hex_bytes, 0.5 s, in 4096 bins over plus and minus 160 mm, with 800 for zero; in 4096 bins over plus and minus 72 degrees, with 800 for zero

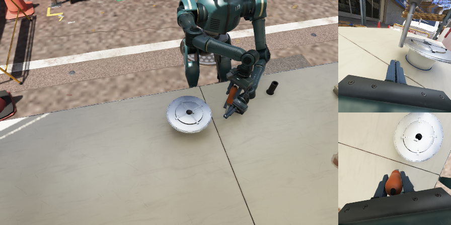R 310 879 709, -19 97 -18, -69 0 73, 32. L 326 1086 719, -73 19 -66, -67 0 74, 2. Base. Camera 1914, 0 83 56, 100 0 0

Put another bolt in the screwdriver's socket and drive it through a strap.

7BC7E78837FA7FE807FF57CD7FE8188078217ECFFF800800800
